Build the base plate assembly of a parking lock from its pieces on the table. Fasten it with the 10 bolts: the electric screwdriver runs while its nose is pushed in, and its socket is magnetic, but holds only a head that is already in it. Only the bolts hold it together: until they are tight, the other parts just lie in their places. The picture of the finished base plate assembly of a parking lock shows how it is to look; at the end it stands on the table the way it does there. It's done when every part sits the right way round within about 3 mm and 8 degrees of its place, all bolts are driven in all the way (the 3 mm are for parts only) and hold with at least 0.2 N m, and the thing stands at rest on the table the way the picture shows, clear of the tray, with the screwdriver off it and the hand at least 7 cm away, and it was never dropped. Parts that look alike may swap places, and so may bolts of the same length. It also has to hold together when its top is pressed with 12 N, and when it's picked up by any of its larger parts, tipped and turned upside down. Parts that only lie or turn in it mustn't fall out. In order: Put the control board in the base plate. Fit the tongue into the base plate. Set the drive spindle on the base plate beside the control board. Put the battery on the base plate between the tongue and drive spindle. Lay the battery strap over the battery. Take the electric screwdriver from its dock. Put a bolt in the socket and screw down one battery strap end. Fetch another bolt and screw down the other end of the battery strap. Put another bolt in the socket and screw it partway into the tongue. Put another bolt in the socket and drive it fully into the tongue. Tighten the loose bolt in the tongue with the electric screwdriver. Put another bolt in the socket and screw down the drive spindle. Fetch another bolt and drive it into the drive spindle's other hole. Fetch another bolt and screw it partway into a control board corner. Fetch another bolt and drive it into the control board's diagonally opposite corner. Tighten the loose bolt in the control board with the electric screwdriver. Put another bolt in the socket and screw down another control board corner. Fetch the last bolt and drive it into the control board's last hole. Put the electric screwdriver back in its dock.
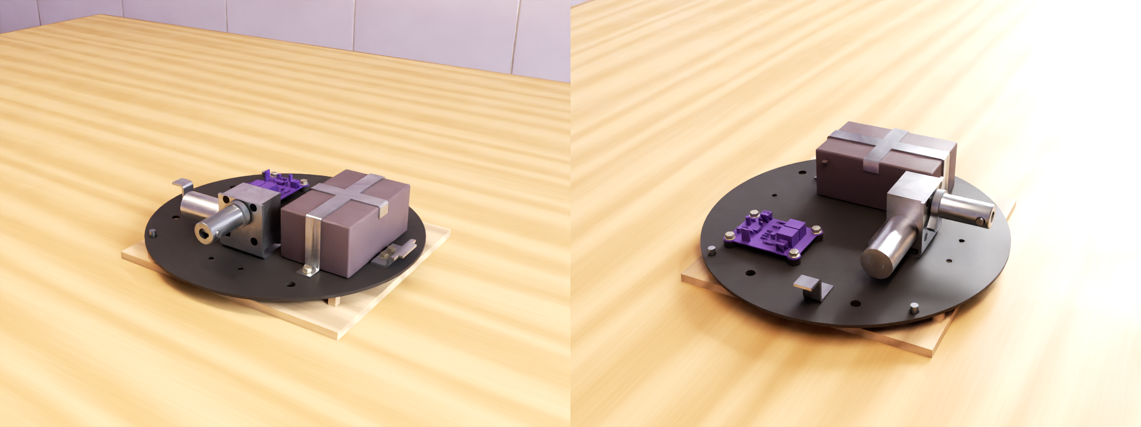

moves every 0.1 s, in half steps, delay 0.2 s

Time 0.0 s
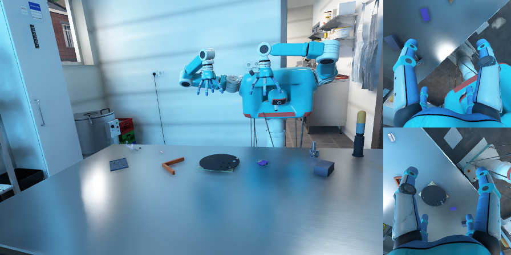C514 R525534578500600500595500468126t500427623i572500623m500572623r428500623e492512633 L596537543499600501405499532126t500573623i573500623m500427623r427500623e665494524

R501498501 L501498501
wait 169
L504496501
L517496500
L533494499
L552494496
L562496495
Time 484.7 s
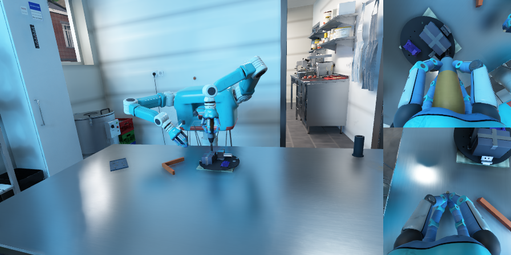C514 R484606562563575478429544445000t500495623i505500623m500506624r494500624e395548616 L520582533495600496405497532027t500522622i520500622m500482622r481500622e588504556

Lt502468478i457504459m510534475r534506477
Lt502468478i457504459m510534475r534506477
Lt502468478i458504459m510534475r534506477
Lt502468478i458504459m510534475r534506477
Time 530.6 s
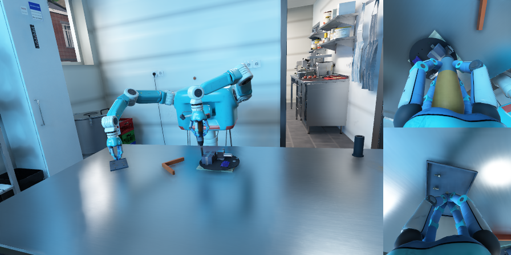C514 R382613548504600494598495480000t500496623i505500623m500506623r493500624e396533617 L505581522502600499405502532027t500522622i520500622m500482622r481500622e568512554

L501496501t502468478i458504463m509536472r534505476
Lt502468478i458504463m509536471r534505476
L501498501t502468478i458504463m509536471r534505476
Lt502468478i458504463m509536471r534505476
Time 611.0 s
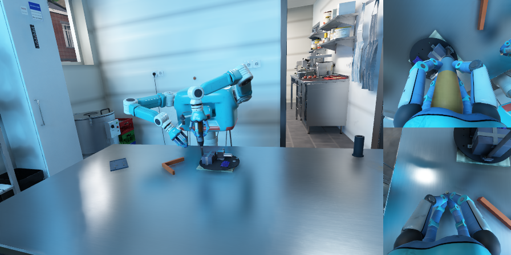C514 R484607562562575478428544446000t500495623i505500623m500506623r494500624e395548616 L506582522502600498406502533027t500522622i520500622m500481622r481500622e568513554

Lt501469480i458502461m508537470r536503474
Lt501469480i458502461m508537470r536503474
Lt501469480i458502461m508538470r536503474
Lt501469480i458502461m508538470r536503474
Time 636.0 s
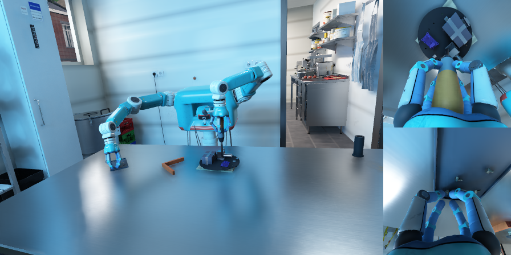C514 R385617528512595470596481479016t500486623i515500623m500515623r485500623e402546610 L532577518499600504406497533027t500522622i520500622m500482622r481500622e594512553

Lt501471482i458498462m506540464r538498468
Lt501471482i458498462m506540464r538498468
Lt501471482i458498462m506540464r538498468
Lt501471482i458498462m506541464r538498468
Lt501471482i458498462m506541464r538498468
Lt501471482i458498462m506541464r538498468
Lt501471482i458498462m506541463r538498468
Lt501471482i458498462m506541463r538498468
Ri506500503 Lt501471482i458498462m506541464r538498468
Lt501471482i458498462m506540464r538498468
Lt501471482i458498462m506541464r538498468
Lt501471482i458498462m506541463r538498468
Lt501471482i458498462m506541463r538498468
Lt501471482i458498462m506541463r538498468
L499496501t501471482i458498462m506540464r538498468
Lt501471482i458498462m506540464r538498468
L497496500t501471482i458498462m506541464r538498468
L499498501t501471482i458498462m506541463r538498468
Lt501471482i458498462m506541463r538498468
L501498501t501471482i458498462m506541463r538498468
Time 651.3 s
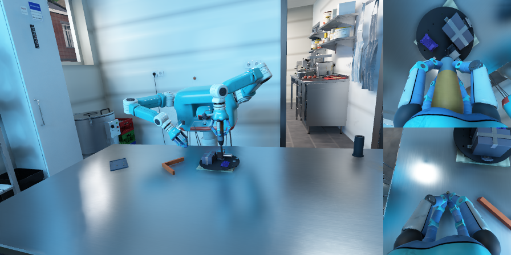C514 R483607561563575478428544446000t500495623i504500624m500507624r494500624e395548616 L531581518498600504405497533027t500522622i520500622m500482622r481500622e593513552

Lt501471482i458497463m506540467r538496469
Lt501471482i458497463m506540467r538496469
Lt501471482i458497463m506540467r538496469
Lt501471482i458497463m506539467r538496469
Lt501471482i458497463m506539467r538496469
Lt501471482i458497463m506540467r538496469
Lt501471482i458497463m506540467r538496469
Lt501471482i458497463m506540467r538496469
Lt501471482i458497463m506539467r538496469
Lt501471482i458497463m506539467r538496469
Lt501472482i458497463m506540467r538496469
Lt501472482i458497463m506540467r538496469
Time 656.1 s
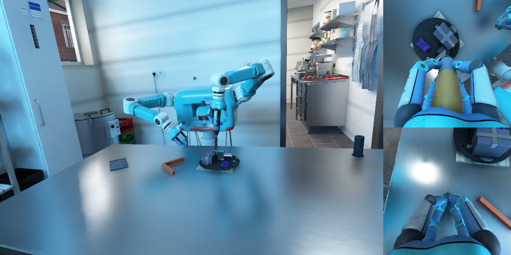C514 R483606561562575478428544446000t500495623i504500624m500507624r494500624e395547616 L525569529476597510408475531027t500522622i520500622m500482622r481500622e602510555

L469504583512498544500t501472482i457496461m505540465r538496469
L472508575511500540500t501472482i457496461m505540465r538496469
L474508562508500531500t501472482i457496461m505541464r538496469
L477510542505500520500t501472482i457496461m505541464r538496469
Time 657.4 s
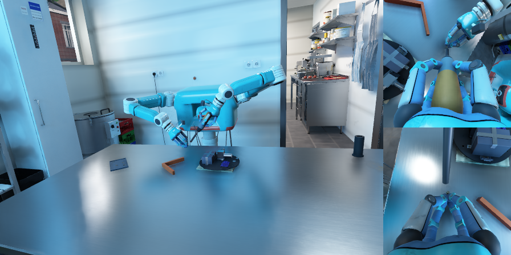C514 R483607561562575478428544446000t500495623i504500624m500507624r494500624e395547616 L512574552440578520426437525027t500522622i520500622m500482622r481500622e614517556

Lt501472482i457496460m505541464r538495469
Lt501472482i457496461m505541465r538495469
Lt501472482i457496461m505540465r538495469
Lt501472482i457496461m505540465r538495469
Lt501472482i457496461m505541465r538495469
Lt501472482i457496460m505541464r538495469
Lt501472482i457496460m505541464r538495469
Lt501472482i457496461m505540465r538495469
Lt501472482i457496461m505540465r538495469
Lt501472482i457496461m505540465r538495469
Lt501472482i457496460m505541464r538495469
Lt501472482i457496460m505541464r538495469
Lt501472482i457496461m505540465r538495469
Lt501472482i457496461m505540465r538495469
L499496501t501472482i457496461m505540465r538495469
L493500501t501472482i457496460m505541464r538495469
L486504500499500499500t501472482i457496460m505541464r538495469
L486506500t501472482i457496461m505540465r538495469
L489506503t501472482i457496461m505540465r538495469e486494497
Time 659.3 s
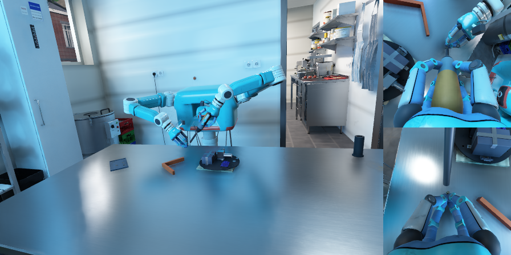C514 R483607561562575478428544446000t500495623i504500624m500507624r494500624e395547616 L510575552441578519426438525027t500522622i520500622m500482622r481500622e612517555

L493504504t501472482i457496461m505540465r538495469
R500494503 L496500504t501472482i457496460m505541464r538495469
L497500503t501472482i457496460m505541464r538495469
L499500504500498500500t501472483i457496461m505540465r538495470
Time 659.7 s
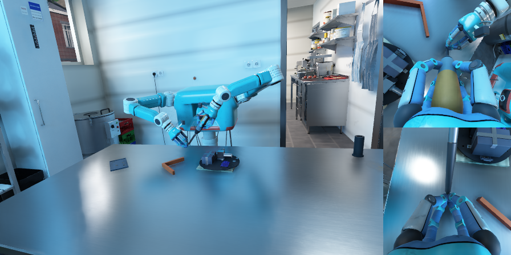C514 R483606561562575478428544446000t500495623i504500624m500507624r494500624e395547616 L509577552441578519426438525027t500522622i520500622m500482622r481500622e609517554

L499498504504492499500t501472482i458496461m505540465r538495469
L499498504511484497500t501472483i457496461m505540465r538495470
L499498504521468493500t501472482i457496460m505541464r538495469
L500496503531456489500t501472482i457496460m505541464r538495469
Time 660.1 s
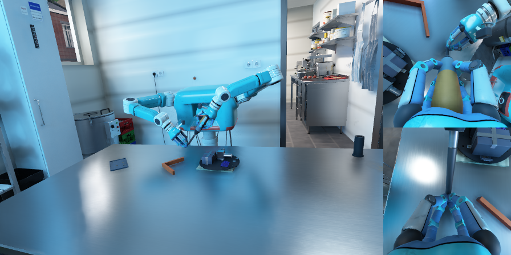C514 R483606562562575478428544446000t500495623i504500624m500507624r494500624e395547616 L508578552440578519424438518027t500522622i520500622m500482622r481500622e609516554

R501496501 L500496503535450488500t501472482i457496460m505540465r538495469
L500496503535448488500t501472482i458496461m505540465r538495469
L500496503535450488500t501472482i457496460m505540465r538495469
L500494503535450488500t501472483i457496461m505540465r538495470
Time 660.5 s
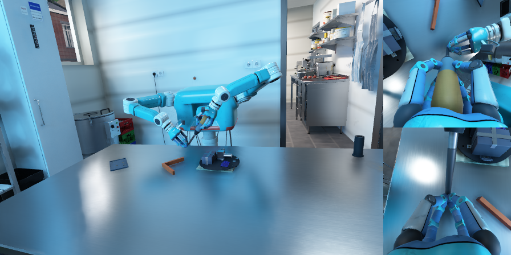C514 R483606561562575478428544446000t500495623i504500624m500507624r494500624e395547616 L508578553441579517420446474027t500522622i520500622m500482622r481500622e607512556

L500494503537446486500t501472483i457496461m505541465r538495470e484472510
L500494503540444486500t501472483i457496461m505541465r538495470
L499494501540444486500t501472483i457496461m505541465r538495470
L500496500531454489500t501472483i457496461m505541465r538495470
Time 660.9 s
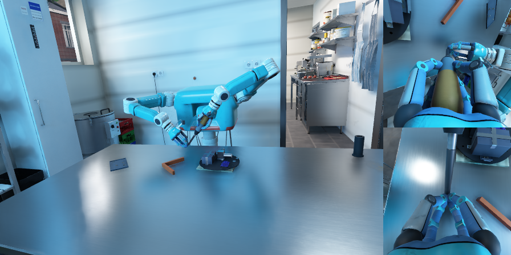C514 R483606561562575478428544446000t500495623i504500624m500507624r494500624e395547616 L508577553442580517435468431027t500522622i520500622m500482622r481500622e604507557

L501496501501494499500t501472483i457496461m505541465r538495470
L503496503474534508500t501472482i457496460m505541464r538495469
L501496501463552514500t501472482i457496460m505541464r538495469e510520493
L500496500460556514500t501472483i457496461m505540465r538495470
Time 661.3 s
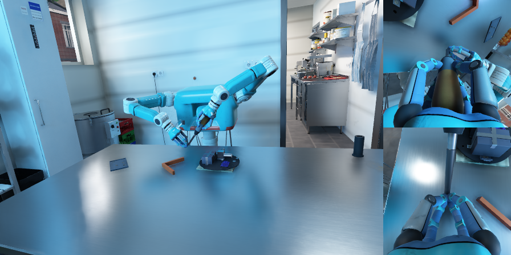C514 R483606561562575478428544446000t500495623i504500624m500507624r494500624e395547616 L508577553443580516439472426027t500522622i520500622m500482622r481500622e604506558

L501496501460556514500t501472482i458496461m505540465r538495469
L501494501460554514500t501472483i457496461m505541465r538495470
L501496501460554514500t501472482i457496460m505541464r538495469
L500496500460554514500t501472482i457496460m505541464r538495469
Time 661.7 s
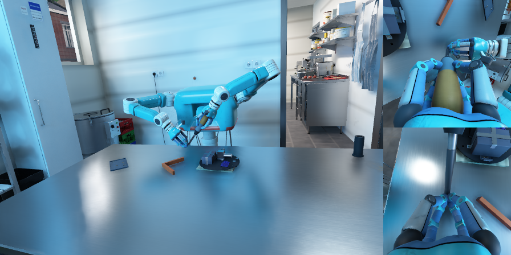C514 R483606561562575478428544446000t500495623i504500624m500507624r494500624e395547616 L508577553441579517421448468027t500522622i520500622m500482622r481500622e606511556

R500498503 L503498500462554515500t501472482i457496460m505540465r538495469
L503498500462554515500t501472482i457496460m505540465r538495469
R497498503 L501496501460554514500t501472483i457496460m505540465r538495470e506518494
R494500503 L501494501460554514500t501472482i457496460m505541464r538495469
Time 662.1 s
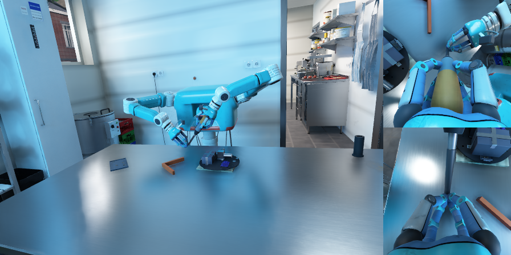C514 R483606562562575478428544446000t500495623i504500624m500507624r494500624e395547616 L508578552440578519426438525027t500522622i520500622m500482622r481500622e609517554

R493502504 L501494501460556514500t501472483i457496460m505541464r538495470
R491506506 L503496500460554514500t501472482i457496460m505541464r538495469
R489510506 L500494500465550512500t501472482i457496460m505541464r538495469
R487510507r524500484 L501494501472542511500t501472483i457496461m505540465r538495470
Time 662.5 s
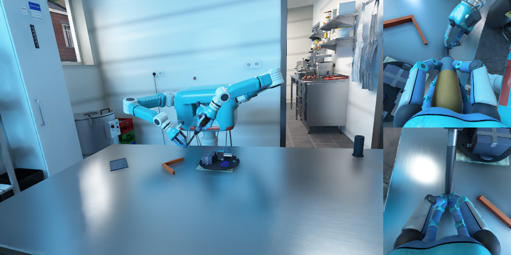C514 R482607562562575478428544446000t500496623i504500624m500507624r494500624e394548617 L508578552441578520448444564027t500522622i520500622m500482622r481500622e610522553

R482508510 L501496501484522507500t501472483i457496461m505540465r538495470
R477504511 L501496501494506503500t501472482i457496460m505541464r538495469
R472500511 Lt501472482i457496460m505541464r538495469
R474500511 Lt501472482i457496460m505541464r538495469
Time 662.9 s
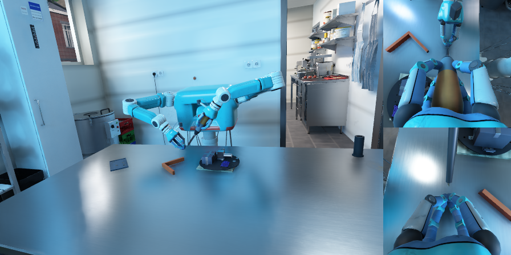C514 R477610564562575478428544446000t500496623i504500624m500507624r494500624e392549620 L508578552440578521465452580027t500522622i520500622m500482622r481500622e611525552

R484498507 Lt501472483i458496461m505541465r538495470
Lt501472483i458496461m505541465r538495470
Lt501472482i457496460m505541464r538495469
R501498501 Lt501472482i457496460m505541464r538495469
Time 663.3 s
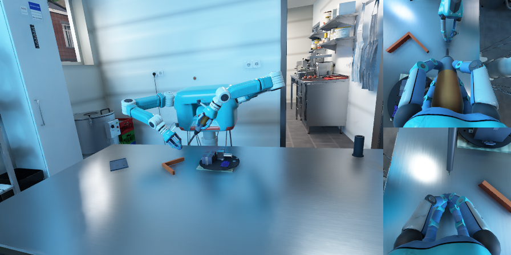C514 R474610565562575478428544446000t500496623i504500624m500507624r494500624e390550623 L508578552440578521464451580027t500522622i520500622m500482622r481500622e611525552

Lt501472482i457496460m505541464r538495469
Lt501472483i458496461m505541465r538495470
Lt501472483i458496461m505541465r538495470
Lt501472482i457496460m505541464r538495469
Lt501472482i457496460m505541464r538495469
Lt501472482i457496460m505541464r538495469
Lt501472483i457496461m505541465r538495470
Lt501472483i458496461m505541465r538495470
Lt501472482i457496460m505541464r538495469
Lt501472482i457496460m505541464r538495469
Lt501472482i457496460m505541464r538495469
Lt501472483i457496461m505541465r538495470
Lt501472483i458496461m505541465r538495470
Lt501472482i457496460m505541464r538495469
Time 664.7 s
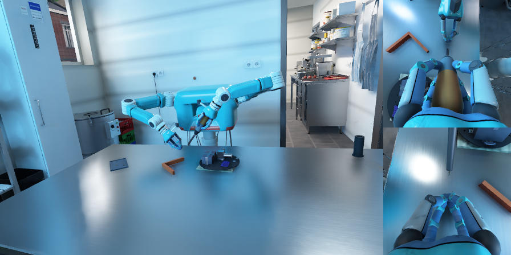C514 R474610565562575478428544446000t500496623i504500624m500507624r494500624e390550623 L508578552440578521464451580027t500522622i520500622m500482622r481500622e611524552

Lt501472482i457496460m505541464r538495469
Lt501472482i457496460m505541464r538494469
Lt501472483i457496461m505541465r538494470
Lt501472483i458496461m505541465r538494470
R497496503t500513492i479500486m500477485r523500485 L503494500t501472482i457496460m505541464r538494469
R486490503503504500500t500507495i487500491m500485490r515500490 L509484494500498497500t501472482i457496460m505541464r538494469
R470486501508512500500t500497499i501500497m500499496r502500496 L516474487501494493500t501472482i457496460m505541464r538494469e503478509
R452488494521530502500t500490500i510500499m500507498r493500498 L520460469500484483500t501472483i457496461m505540465r538494470
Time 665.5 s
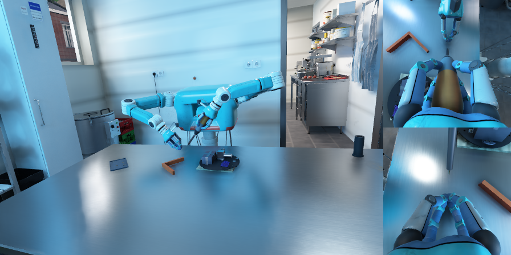C514 R473610565562575478428544447000t500495623i504500624m500507625r493500625e389549624 L509577551441578520463452580027t500522622i520500622m500482622r481500622e611524552

R435492485535548502500i510500500m500507499r492500499 L523454452500474472500t501472483i457496461m505540465r538494470
R422494478544560502500 L526452441503466463500t501472482i457496460m505541464r538494469
R415494474547568502500 L528458437503460458500t501472482i457496460m505541464r538494469
R411494472547572502500 L529468435502460456500t501472482i457496460m505541464r538494469
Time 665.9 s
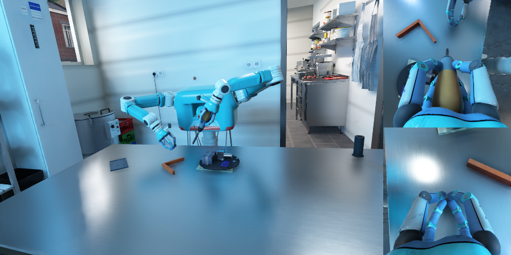C514 R457608560552582478415552493014t500486623i513500623m500514623r486500623e387544627 L515568539458590511437462568027t500522622i520500622m500482622r481500622e608515555

R411494472545572503500 L530482434502460456500t501472483i457495461m505540465r538494470
R411494475541572505500e507470493 L529490432502458456500t501472483i457495461m505541465r538494470
R413494476538574505500 L528498437502462459500t501472482i457495460m505541464r538494469
R411496475535578505500 L522516454500472469500t501472482i457496460m505541463r538494469
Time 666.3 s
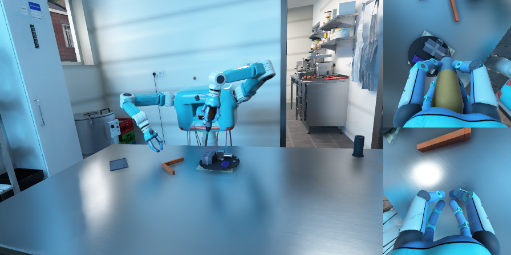C514 R439608555541589481424544547015t500486623i515500623m500514623r485500623e388538628 L521565526483598505413483546027t500522622i520500622m500482622r481500622e595508555

R414502475534578506500 L517538472500482480500t501472483i457495461m505541464r538494470
R413496474530578507500 L510540487499490490500t501472483i458495461m505541465r538494470
R410494476525580509500 L504534501t501472482i458495460m505541464r538494469
R410494476523582509500 L503524509t501472482i457495460m505541463r538494469
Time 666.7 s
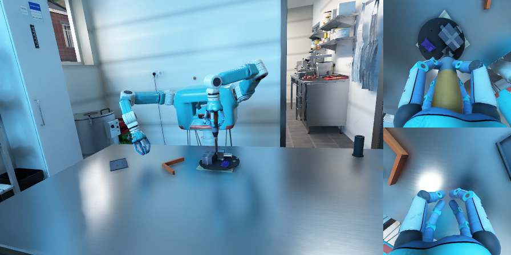C514 R419608548527595485465524591015t500486623i515500623m500514623r485500623e390535625 L526572518499600505405498532027t500522622i520500622m500482622r481500622e588510553

R411492475521582510500 L503516509t501472483i457495461m505541464r538494470
R411492475520582512500 L501506504t501472482i457495460m505541464r538494469
R415494476517580511500 L500498503t501472482i457495460m505541464r538494469
R432504482511564509500 Lt501472483i457495461m505541464r538494470
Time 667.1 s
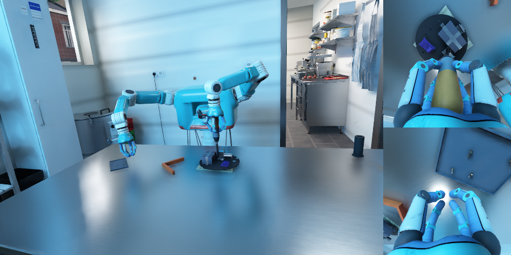C514 R398607542512599490525507596015t500486623i515500623m500514623r485500623e395535619 L526577519500600504405498532027t500522622i520500622m500482622r481500622e589511552

R451514487507546507500 Lt501472483i458495461m505541464r538494470
R472522494506526506500 Lt501472483i457495461m505541464r538494470
R490520498503510503500 Lt501472483i457495460m505541464r538494470
R499510501 Lt501472483i457495460m505541464r538494470
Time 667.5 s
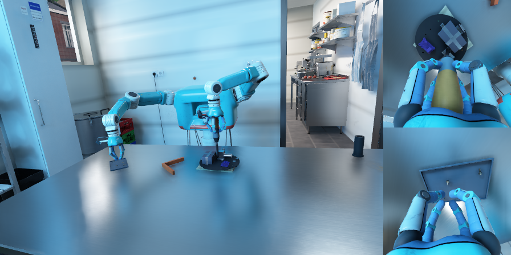C514 R386611539503600495559502581015t500486623i515500623m500514623r485500623e400540612 L526577519500600504405498532027t500522622i520500622m500482622r481500622e589511552

Lt501472483i457495461m505541464r538494470
Lt501472483i458495461m505541464r538494470
Lt501472483i457495461m505541464r538494470
Lt501472482i457495460m505541464r538494469
Lt501472483i457495460m505541464r538494470
Lt501472483i457495461m505541464r538494470
